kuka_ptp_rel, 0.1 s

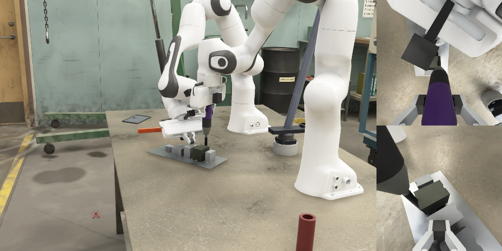R joints 3 26 29 139 91 40 22, 403 -25 827, -17 80 -57, 98 20 -2, 0. L joints 43 -3 8 146 1 37 1, 349 13 951, 1 0 -100, -75 -66 0, 37. Camera 793 1524 1346, -23 -93 -27, -97 23 1

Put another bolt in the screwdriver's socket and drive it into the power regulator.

L: GRIP(0.0)
